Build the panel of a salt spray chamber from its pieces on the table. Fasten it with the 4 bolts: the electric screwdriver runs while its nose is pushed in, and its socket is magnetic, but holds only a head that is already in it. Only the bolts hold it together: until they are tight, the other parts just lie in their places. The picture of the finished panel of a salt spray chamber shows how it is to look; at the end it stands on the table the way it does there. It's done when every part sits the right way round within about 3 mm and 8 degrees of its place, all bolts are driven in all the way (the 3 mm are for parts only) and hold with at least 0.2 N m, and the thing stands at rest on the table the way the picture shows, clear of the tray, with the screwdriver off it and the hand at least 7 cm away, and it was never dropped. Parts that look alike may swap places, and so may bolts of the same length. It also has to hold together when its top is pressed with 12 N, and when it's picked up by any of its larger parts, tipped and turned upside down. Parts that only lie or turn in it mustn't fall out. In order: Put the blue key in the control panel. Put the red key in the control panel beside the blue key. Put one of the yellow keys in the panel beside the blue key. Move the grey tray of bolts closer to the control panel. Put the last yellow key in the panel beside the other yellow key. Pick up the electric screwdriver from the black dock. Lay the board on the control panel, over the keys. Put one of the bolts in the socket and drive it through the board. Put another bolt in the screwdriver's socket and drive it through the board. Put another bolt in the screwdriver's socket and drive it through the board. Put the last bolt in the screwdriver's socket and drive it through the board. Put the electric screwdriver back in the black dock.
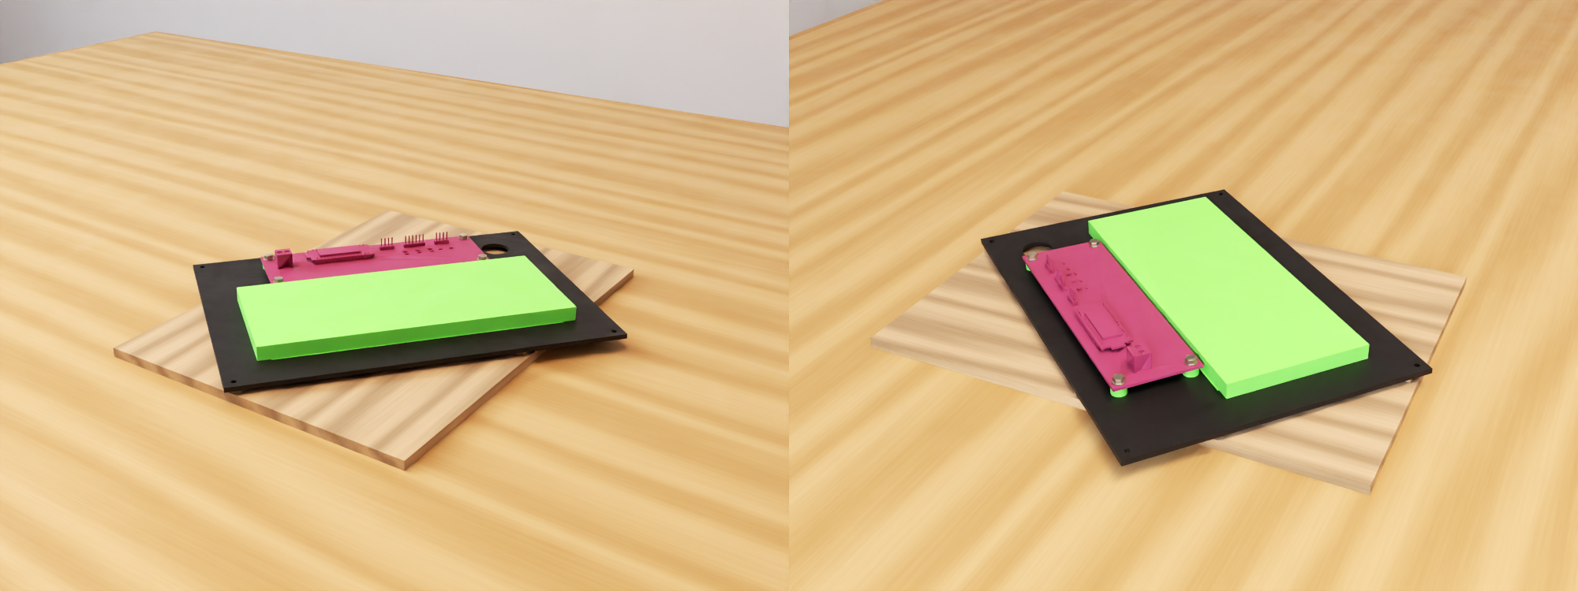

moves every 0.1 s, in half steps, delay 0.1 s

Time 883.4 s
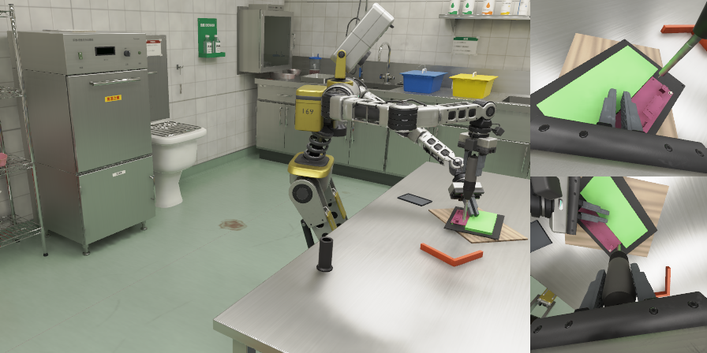C519 R679622632500600500555501417037e610571611 L694666646507560421400500491009e650605742

hold
hold
hold
hold
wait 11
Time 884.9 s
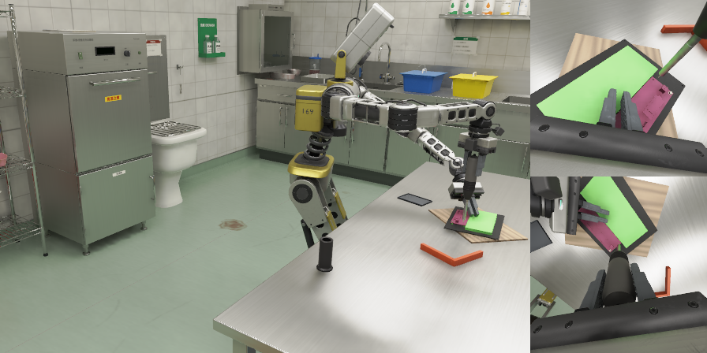C519 R679622632500600500555501417037e610571611 L694666646507560421400500491009e650605742

hold
hold
hold
hold
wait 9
